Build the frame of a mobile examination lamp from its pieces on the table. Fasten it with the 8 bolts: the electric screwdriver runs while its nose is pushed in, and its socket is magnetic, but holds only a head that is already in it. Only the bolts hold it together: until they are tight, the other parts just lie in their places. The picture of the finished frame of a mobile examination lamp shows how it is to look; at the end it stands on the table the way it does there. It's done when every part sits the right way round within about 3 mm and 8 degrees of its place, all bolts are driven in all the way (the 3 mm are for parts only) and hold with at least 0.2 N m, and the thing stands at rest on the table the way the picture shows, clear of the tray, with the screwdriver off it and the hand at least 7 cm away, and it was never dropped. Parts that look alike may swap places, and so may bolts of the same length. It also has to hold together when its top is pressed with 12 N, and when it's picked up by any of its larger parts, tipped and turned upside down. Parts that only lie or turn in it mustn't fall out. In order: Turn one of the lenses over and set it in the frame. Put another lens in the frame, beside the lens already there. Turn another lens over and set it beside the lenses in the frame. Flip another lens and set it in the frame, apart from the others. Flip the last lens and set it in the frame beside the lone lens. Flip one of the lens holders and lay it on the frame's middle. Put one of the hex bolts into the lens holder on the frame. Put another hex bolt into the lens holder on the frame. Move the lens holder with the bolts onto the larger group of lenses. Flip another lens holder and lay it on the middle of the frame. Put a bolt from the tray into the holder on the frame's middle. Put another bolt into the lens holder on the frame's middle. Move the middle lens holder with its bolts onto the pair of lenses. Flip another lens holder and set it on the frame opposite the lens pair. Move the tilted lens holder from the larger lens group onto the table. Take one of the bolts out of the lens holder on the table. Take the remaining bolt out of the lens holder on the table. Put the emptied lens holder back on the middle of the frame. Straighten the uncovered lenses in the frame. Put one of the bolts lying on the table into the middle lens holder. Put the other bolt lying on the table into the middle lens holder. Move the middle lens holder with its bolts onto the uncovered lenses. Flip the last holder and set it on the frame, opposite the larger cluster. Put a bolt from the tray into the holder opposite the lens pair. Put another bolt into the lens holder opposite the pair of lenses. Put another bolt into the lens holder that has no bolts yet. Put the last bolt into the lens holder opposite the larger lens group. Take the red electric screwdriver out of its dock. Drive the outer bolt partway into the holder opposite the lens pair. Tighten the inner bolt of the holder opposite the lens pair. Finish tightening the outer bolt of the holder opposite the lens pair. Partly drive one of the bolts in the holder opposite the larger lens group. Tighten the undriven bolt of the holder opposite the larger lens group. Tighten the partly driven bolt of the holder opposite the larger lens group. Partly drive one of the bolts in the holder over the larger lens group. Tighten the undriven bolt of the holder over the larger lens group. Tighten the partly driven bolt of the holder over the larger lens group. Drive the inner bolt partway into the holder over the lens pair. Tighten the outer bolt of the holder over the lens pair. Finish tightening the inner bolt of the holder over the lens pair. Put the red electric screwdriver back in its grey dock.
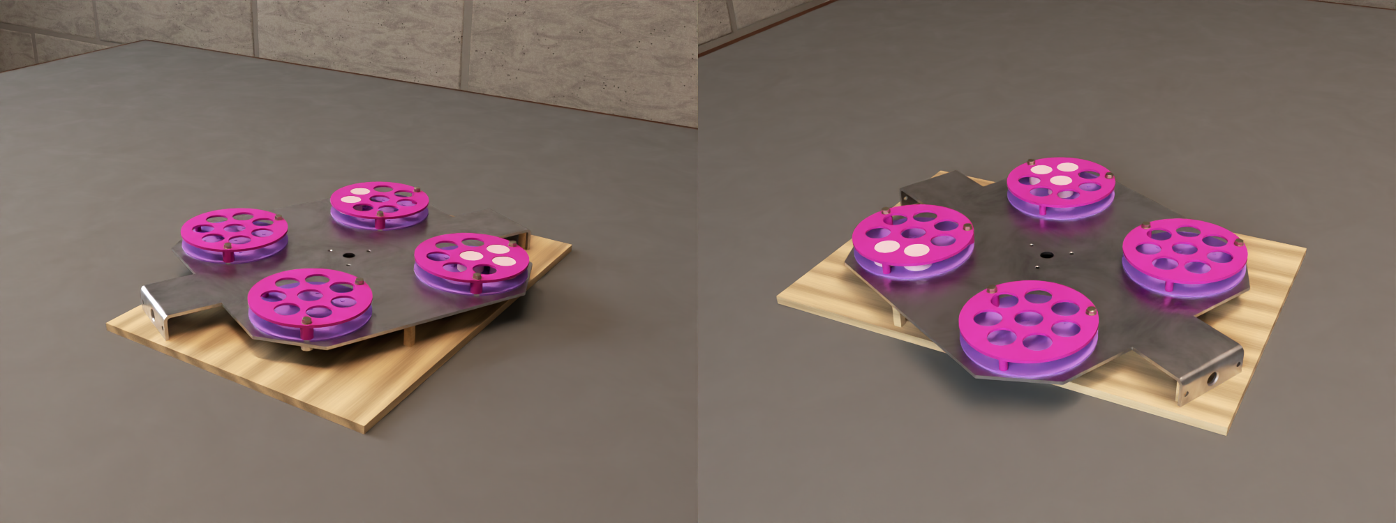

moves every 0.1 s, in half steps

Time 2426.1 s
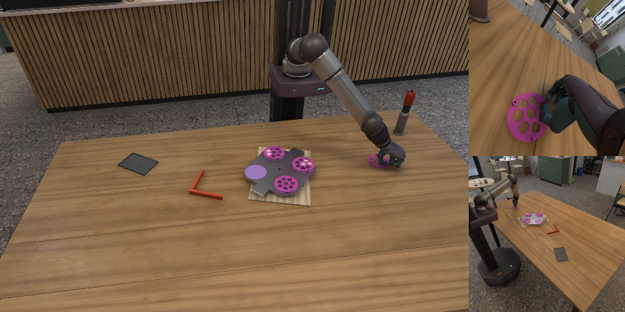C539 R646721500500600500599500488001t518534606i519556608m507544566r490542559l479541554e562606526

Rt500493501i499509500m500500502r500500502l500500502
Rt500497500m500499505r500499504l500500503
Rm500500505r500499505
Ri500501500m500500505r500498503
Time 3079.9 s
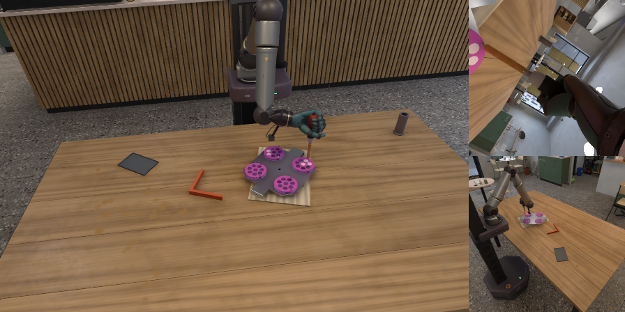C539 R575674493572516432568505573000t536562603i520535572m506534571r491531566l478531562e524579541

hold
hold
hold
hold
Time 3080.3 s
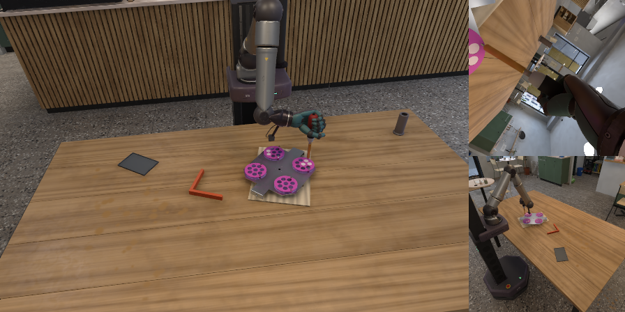C539 R575674493572516432568505573000t536562603i520535572m506534571r491531566l478531562e524579541

hold
hold
Ri501511484
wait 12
Rm500510487
hold
hold
hold
hold
hold
Rm500510488
hold
hold
hold
hold
hold
hold
R498504501
hold
hold
R500504503
R501506502
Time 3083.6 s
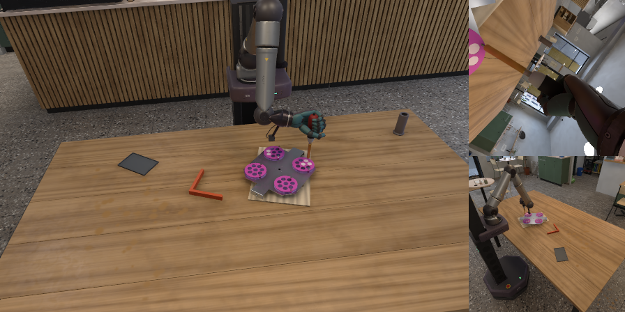C539 R576674493572517432568505573000t536562603i520535572m505533571r491531566l478531562e524580540

hold
R500506500
hold
hold
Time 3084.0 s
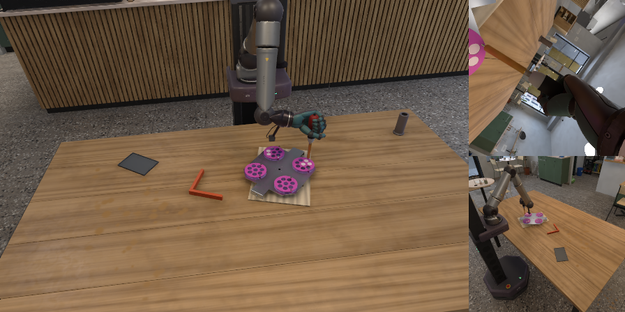C539 R576675493572517432568505573000t536562603i520535572m505533571r491531566l478531562e524580540

hold
R498504501
hold
R498504501m501510488
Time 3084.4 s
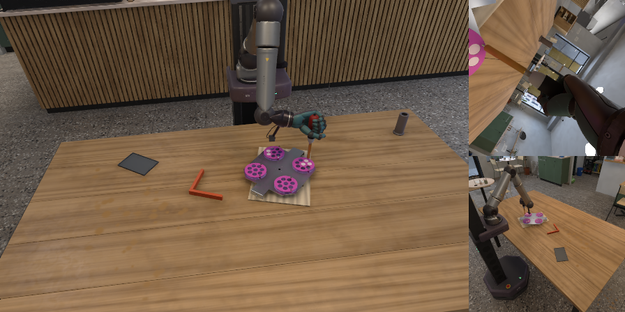C539 R576675493572517432568505573000t536562603i520535572m505533571r491531566l478531562e524580540

hold
hold
hold
hold
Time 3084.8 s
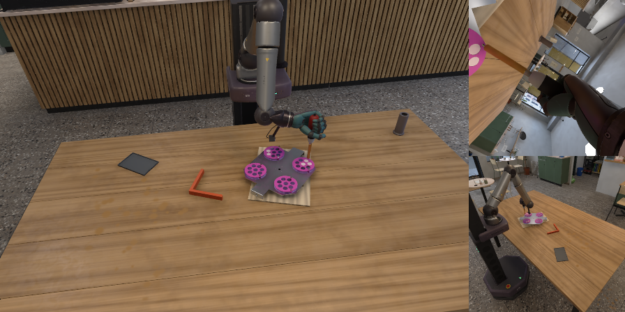C539 R576675493572517432568505573000t536562603i520535572m506533571r491531566l478531562e524580540

hold
hold
hold
hold
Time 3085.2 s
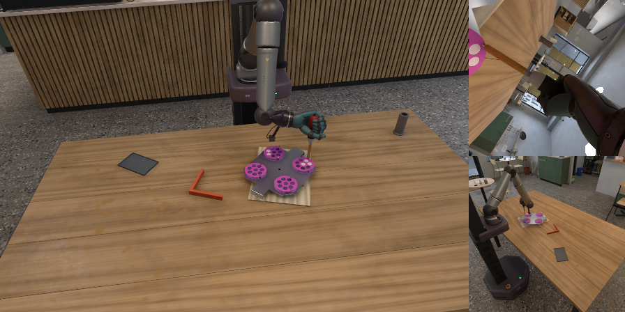C539 R576675493572517432568505573000t536562603i520535572m506533571r491531566l478531562e524580540

hold
hold
hold
hold
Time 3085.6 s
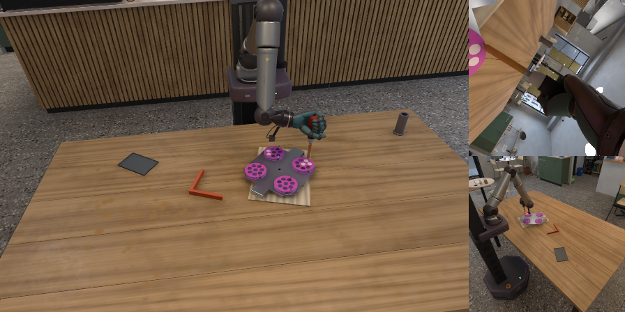C539 R576675493572517432568505573000t536562603i520535572m506533571r491531566l478531562e524580540

Ri500512485
Rm500511489
hold
hold
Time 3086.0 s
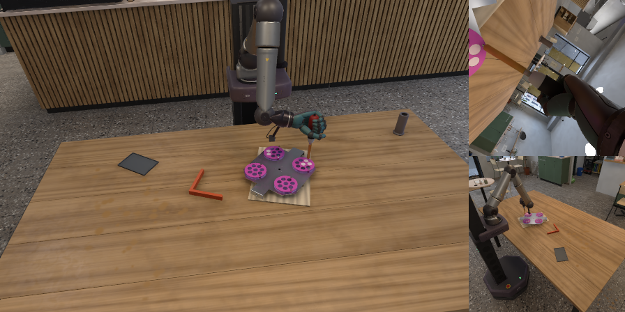C539 R576675493572517432568505573000t536562603i519535572m506534571r491531566l478531562e524580540

hold
hold
Rm500510488
hold
hold
Ri501511484
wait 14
Rm501510488
hold
hold
hold
hold
hold
hold
hold
Ri501512485m500510488
hold
hold
hold
R500504500
hold
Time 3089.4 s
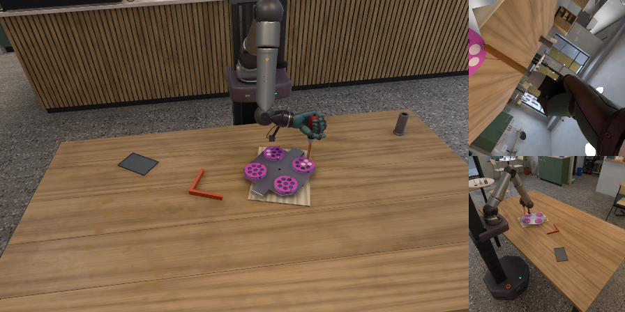C539 R576675493572517432568505573000t536562603i519535572m505534571r491531566l478531562e524580540

hold
hold
hold
Rr500511488
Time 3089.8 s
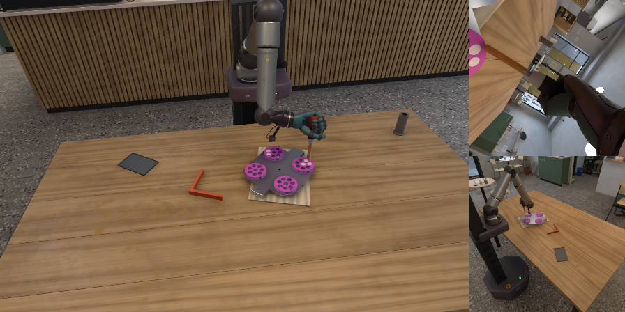C539 R576675493572518432568505573000t536562603i519535572m505534571r491531566l478531562e524580540

hold
R498504501
hold
hold
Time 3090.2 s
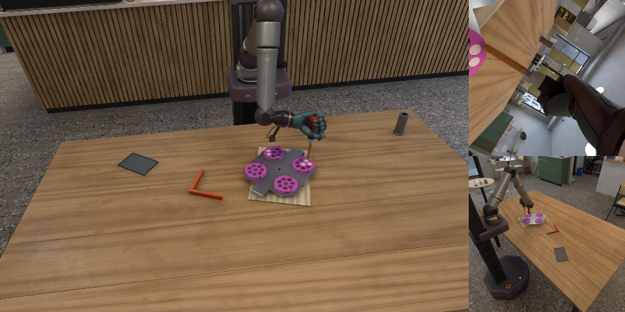C539 R576675493572518432568505573000t536562603i519535572m505534571r491531566l478531562e524580540

Ri502511484
hold
Rr499510487
R498504501
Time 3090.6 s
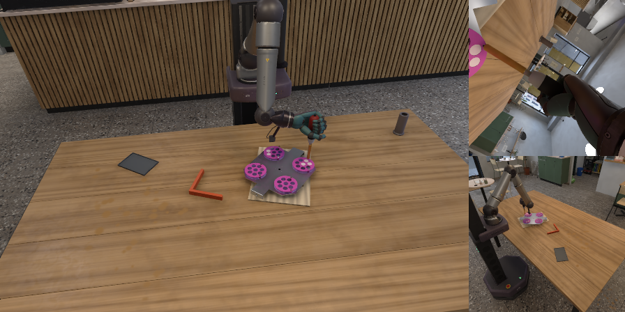C539 R576676493572518432568505573000t536562603i520535572m505534571r491531566l478531562e524580540

hold
hold
hold
Ri501512485
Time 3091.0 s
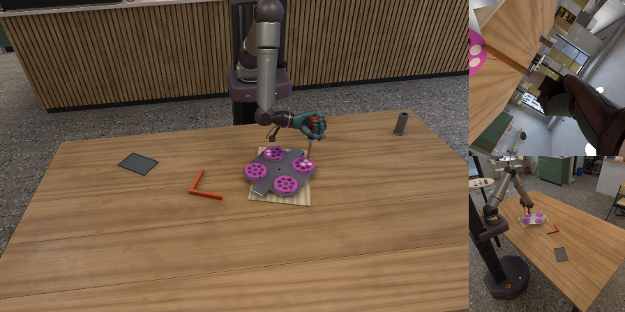C539 R576676493572518432568505573000t536562603i520535572m505534571r491531566l478531562e524580540

R498504501
hold
hold
R498504501
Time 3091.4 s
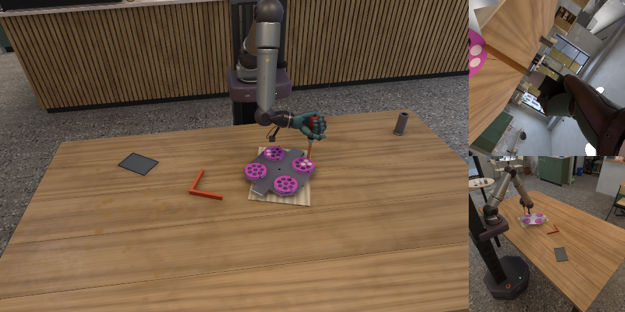C539 R576676493572518432568505573000t536562603i520535572m505534571r491531566l478531562e524580540

hold
hold
hold
Ri500512485
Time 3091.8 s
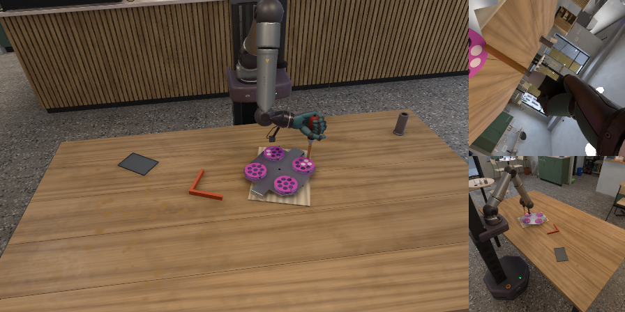C539 R576676493572518432568505573000t536562603i520535572m505534571r491531566l478531562e524580540

R498504501
hold
hold
hold
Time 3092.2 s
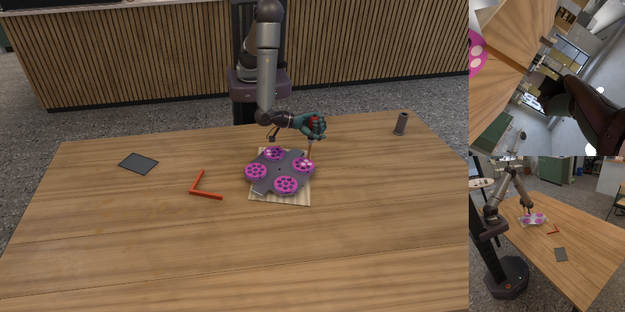C539 R576676493572518432568505573000t536562603i519535572m505534571r491531566l478531562e524580540

Rr500510486
R498504501
hold
hold
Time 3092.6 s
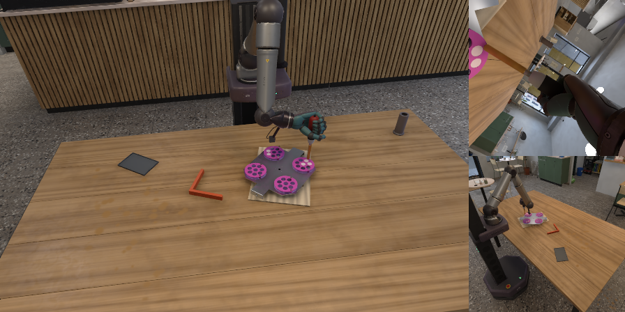C539 R576676493572518432568505573000t536562603i519535572m505534571r491531565l478531562e524581539

hold
Rl501509487
R498504501i501511485
hold
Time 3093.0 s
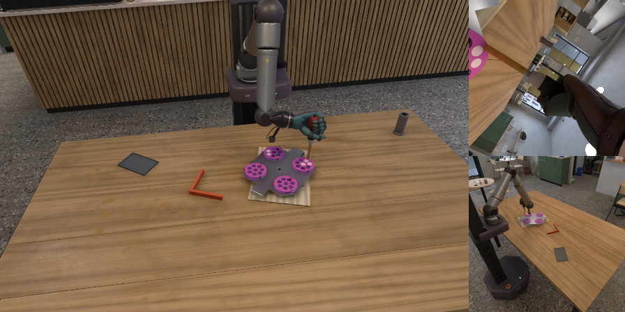C539 R576676493572518432568505573000t536562603i519535572m505533571r491531565l478531561e524581539

hold
hold
hold
Rr499510487l502509487
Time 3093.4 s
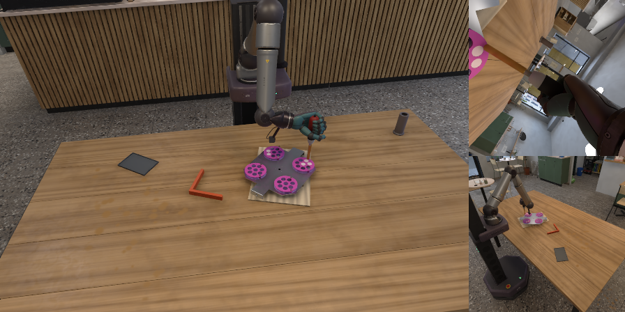C539 R576676493572517433567506574000t536562603i519535572m505534571r491531566l478531561e524581539

Ri501511484
hold
hold
Rl502510488
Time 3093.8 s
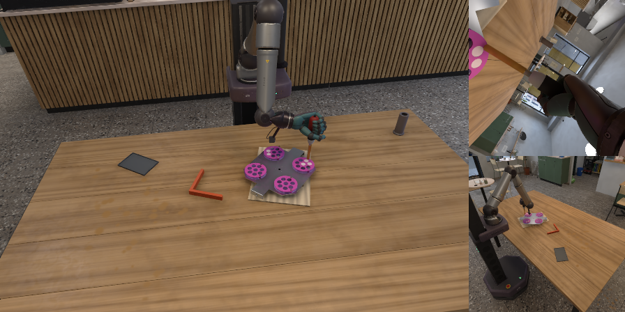C539 R576676493572518433568505573000t536562603i520535572m505534571r491531566l478530561e524581539

hold
hold
hold
hold
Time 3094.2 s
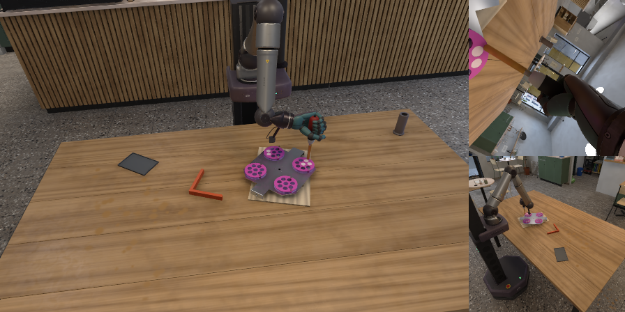C539 R576676493572518432568505573000t536562603i520535572m505534571r491531566l478530561e524581539

hold
hold
hold
hold
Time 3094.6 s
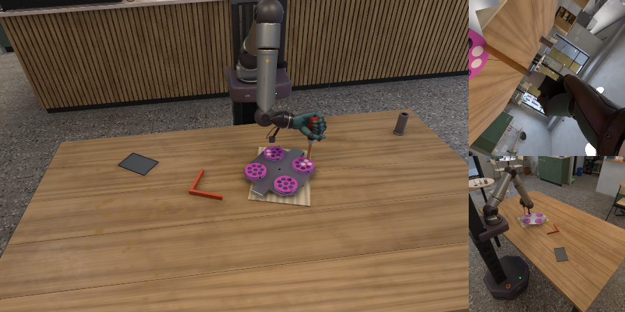C539 R576676493572518432568505573000t536562603i520535572m505534571r491531566l478530561e524581539

hold
hold
hold
Rr500510486
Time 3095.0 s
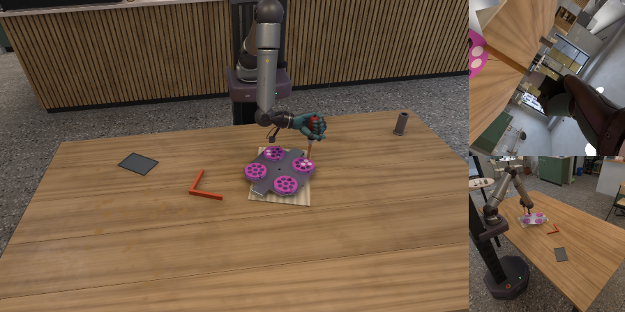C539 R576676493572518432568505573000t536562603i520535572m505534571r491531566l478530561e524581539

hold
hold
hold
R497500502
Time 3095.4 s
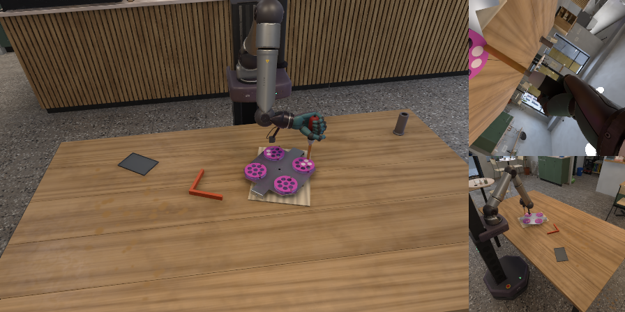C539 R576676493572518432568505573000t536562603i520535572m505534571r491531566l478530561e524581539

R495496504m500510487
R495490504
R495484504
R495478504
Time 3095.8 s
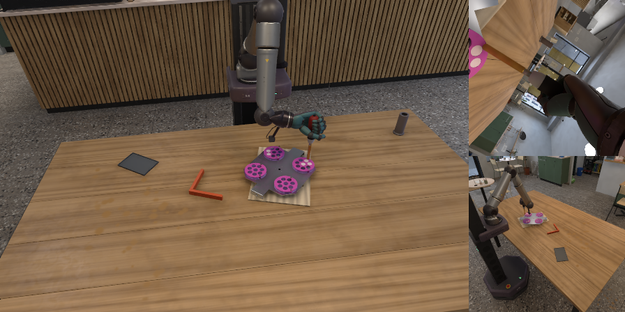C539 R576676493572517432568506573000t536562603i520535572m505534571r491531566l478530561e524580540

R495472504l502510488
R497470502
R498472494
R497476482
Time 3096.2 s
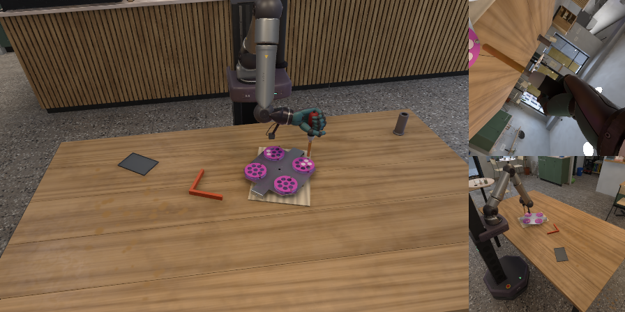C539 R576671493572516432568505573000t536562603i520535572m505534571r491531566l478530561e523578542

R493484463
R491492447
R489500437
R489504437
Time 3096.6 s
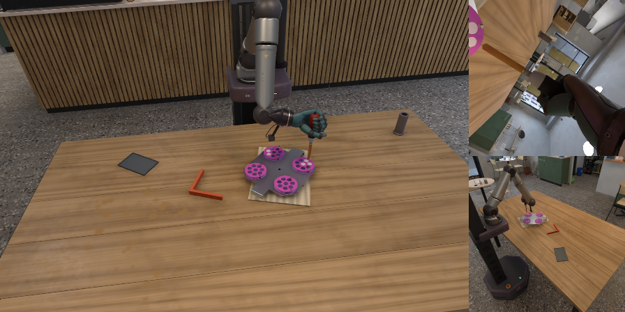C539 R575670486572516432568505573000t536562603i520535572m505534571r491531566l478530561e523579541

R490506448
R493504463
hold
hold
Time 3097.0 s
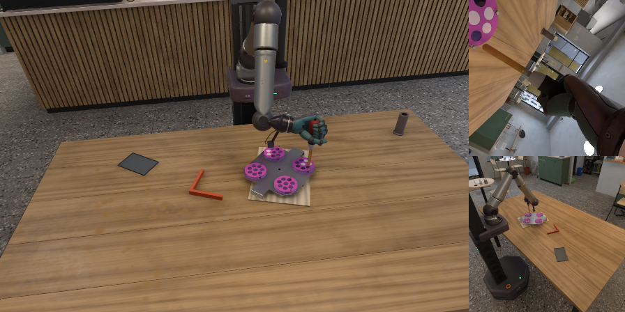C539 R574671479572516432568505573000t536562603i520535572m505534571r491531566l478530561e522582538

R497498500
Rr499510486
Rl503510489
hold
Rm501510488
hold
hold
Rl502510489
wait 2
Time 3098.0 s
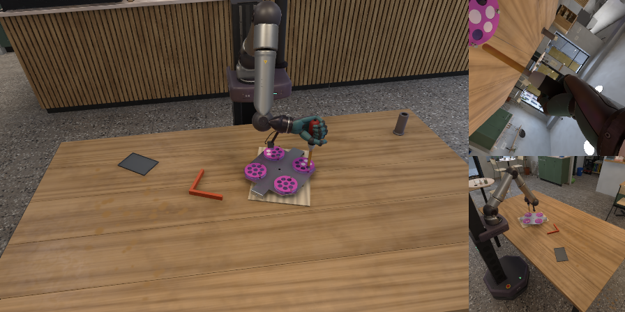C539 R574671479572516432568506573000t536562603i520535572m506534571r491531566l478531562e522582538

hold
hold
Rm500510487
Rl502509488
hold
hold
hold
hold
Rl501509487
hold
hold
Ri501511484
hold
hold
Rm500510488
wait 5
Rl502509487
hold
Rr499510487
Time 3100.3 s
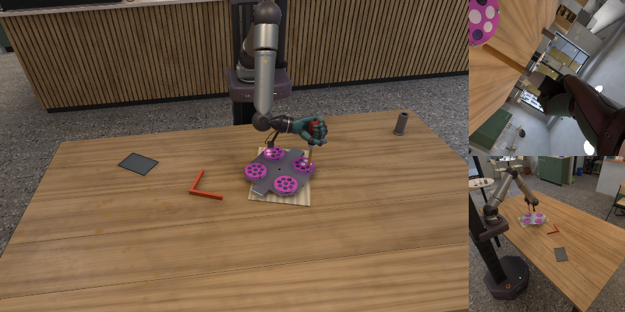C539 R574671479572516432568506573000t536562603i520535572m505533571r491531565l478531561e522582538

hold
hold
hold
Rr500510487
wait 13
R497498500r499510487
R498500497502500499500
R498504494
R499508491
R499510491
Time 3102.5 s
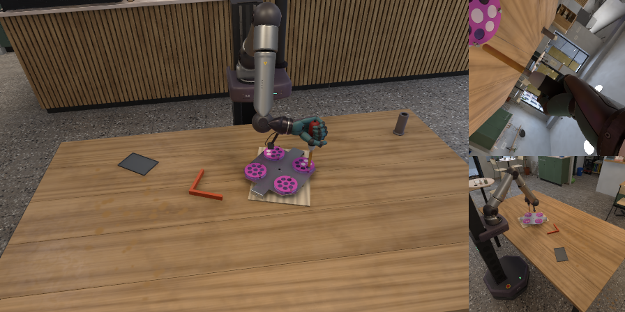C539 R573672477572516432568505573000t536562603i520535572m505533571r491531565l478531561e522583536

R497510492
R498508497
R497504500
hold
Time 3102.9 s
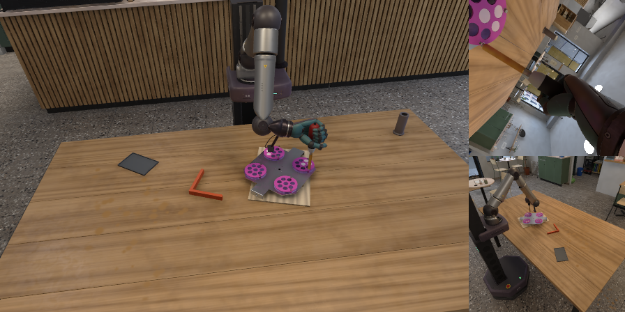C539 R573674476572516432568505573000t536562603i520535572m505533571r491531565l478531561e522585535

hold
hold
hold
Rm500511489
hold
hold
Ri500511484
hold
hold
hold
hold
Rm501510488
hold
hold
hold
Rr500511488
Rm500510488l503510486
hold
Ri501511484
Rr499510487
hold
hold
Rl502509487
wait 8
R497498502
R498500504
R498502504
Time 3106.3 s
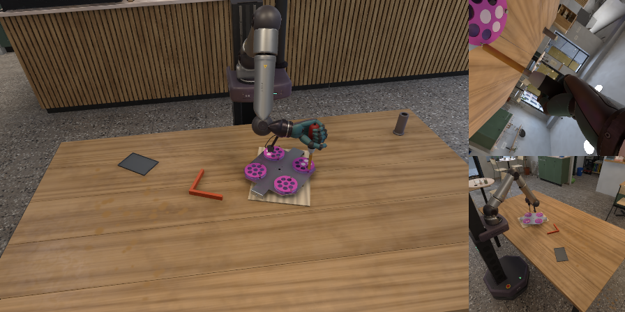C539 R573674476572516432568505573000t536562603i520535572m506534571r491531566l478531561e522585535

R497502502
R498502501l501509487
R498502501
R498502501
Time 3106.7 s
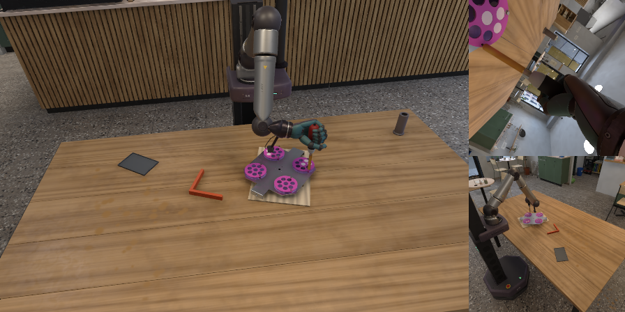C539 R573674477572516432568505573000t536562603i520535572m506534571r491531566l478531561e522586535

R500504500
hold
R500506500
hold
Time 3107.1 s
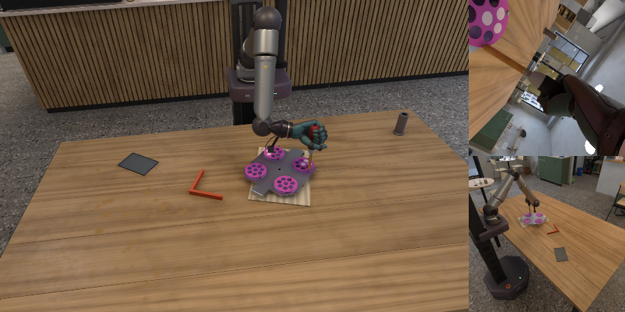C539 R573675476572517432568504573000t536562603i520535572m506534571r491531566l478530561e522586534

R498506501
Rl502509487
hold
hold
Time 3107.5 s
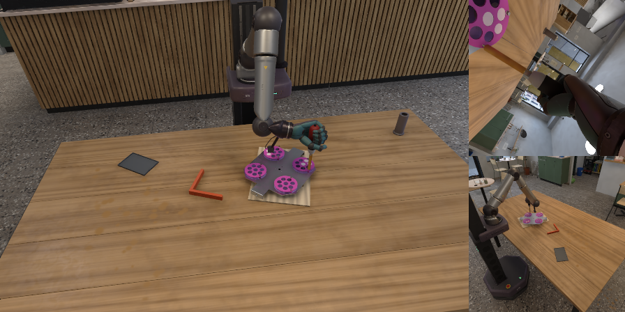C539 R574675476572517432568504573000t536562603i520535572m506534571r491531566l478530561e522586534

hold
Rr499510486
hold
hold
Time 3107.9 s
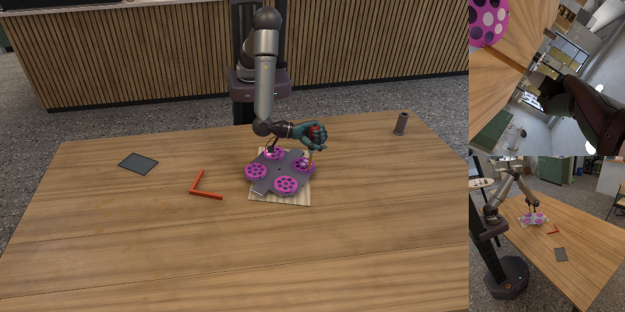C539 R574675476572517432568504573000t536562603i520535572m505534571r491531565l478530561e522586534

Rl502510487
hold
hold
Ri501512485
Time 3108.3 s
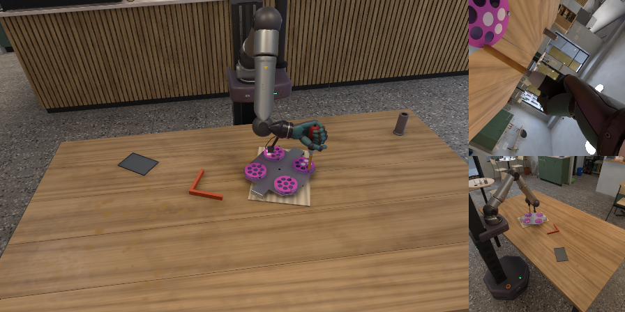C539 R574675476572517432568504573000t536562603i520535572m505534571r491531565l478531561e522586534

hold
Rr500510487
hold
hold
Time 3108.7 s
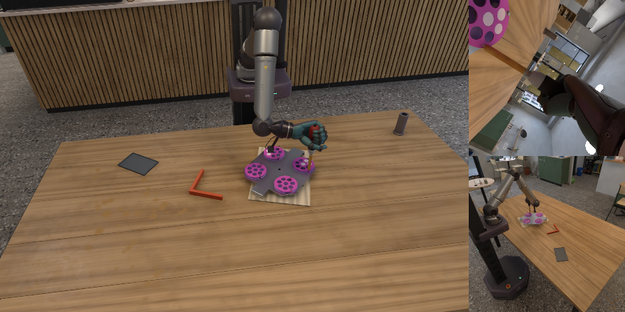C539 R574675476572517432568504573000t536562603i520535572m506534571r491531565l478531561e522586534

hold
R500504500
hold
hold
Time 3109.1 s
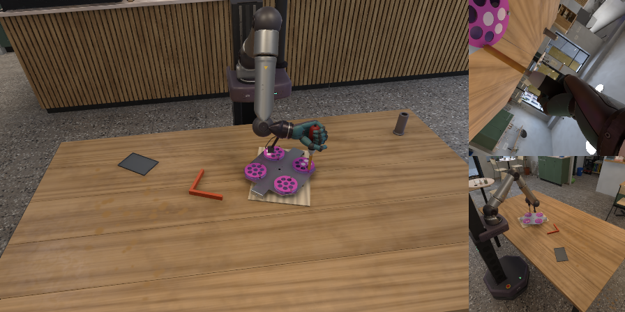C539 R574675476572517432568504573000t536562603i520535572m506534571r491531565l478531561e522586534

hold
hold
hold
hold
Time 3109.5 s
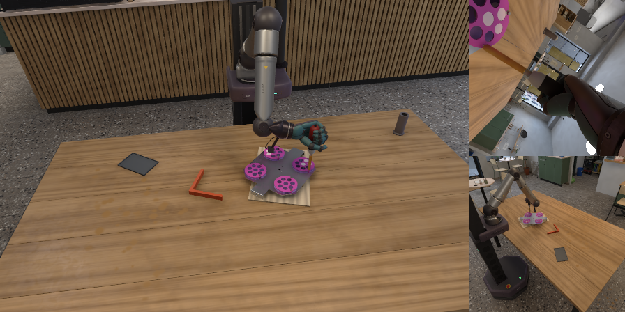C539 R574675476572517432568504573000t536562603i520535572m506534571r491531565l478531561e523586534

R497504502l503510487
Rm500510487
Rr499510487
hold
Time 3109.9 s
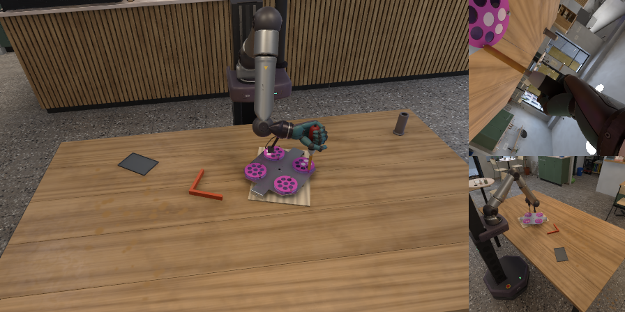C539 R574675476572517432568504573000t536562603i520535572m505533571r491531565l478531562e522586534

R498504501
Rm500510488l502510487
hold
R498504501
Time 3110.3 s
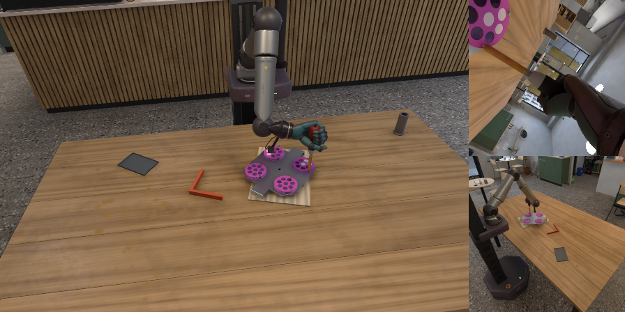C539 R574676476572517432568504573000t536562603i520535572m505533571r491531565l478531562e522586534

hold
hold
R498504501
hold
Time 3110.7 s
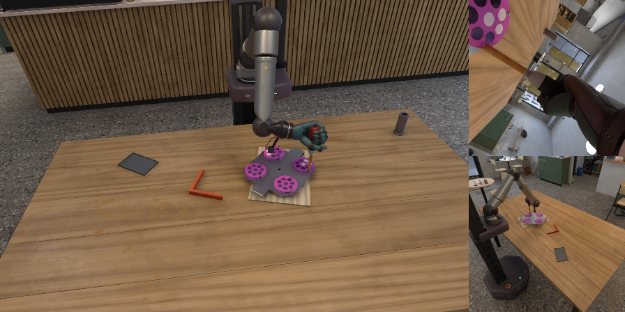C539 R574676476572517432568504573000t536562603i520535572m505533571r491531565l478531562e523586534

hold
R497504502
hold
R498506501
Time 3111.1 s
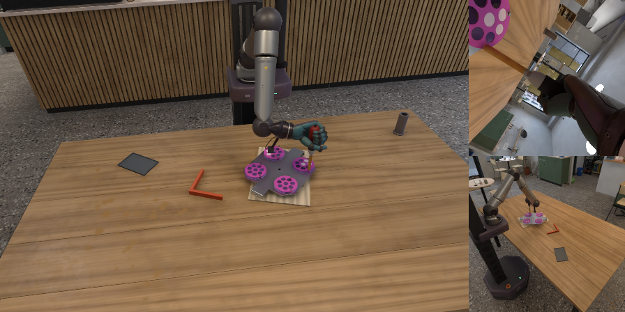C539 R574676476572517432568504573000t536562603i520535572m505533571r491531565l478531562e522586534

hold
hold
Rl501509487
hold
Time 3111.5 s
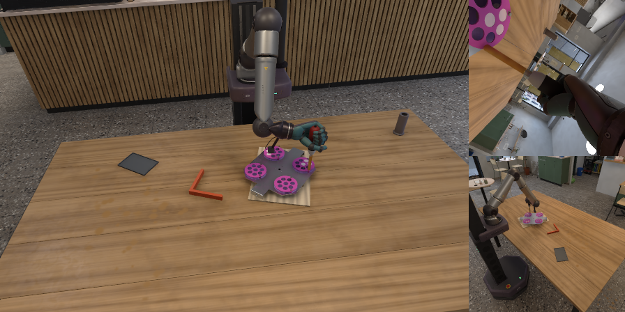C539 R574676476572517432568504573000t536562603i520535572m505533571r491531565l478531561e523586534

hold
hold
R497504502
hold
